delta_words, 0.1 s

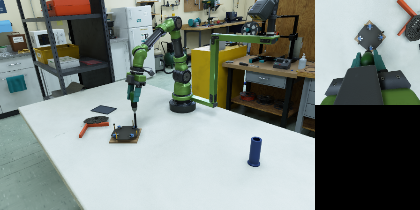R -146 390 1042, -23 96 -15, -72 -6 69, 36. Camera 590, -2 38 92, 100 6 0

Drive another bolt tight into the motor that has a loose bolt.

R down 1 close 36
